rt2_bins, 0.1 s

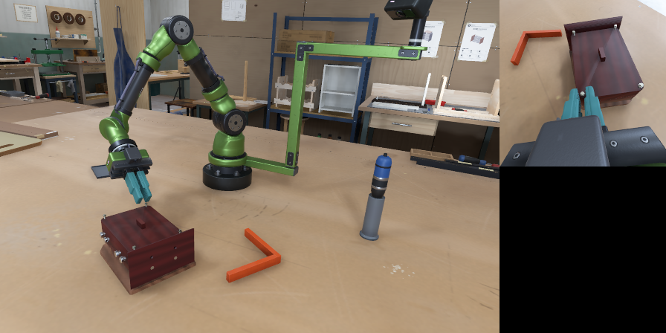R 388 -16 97, 35 73 -59, 92 -39 8, 11. Camera 928 512 450, -85 -39 -35, -44 90 5

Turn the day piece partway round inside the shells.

0 128 127 130 128 128 128 225
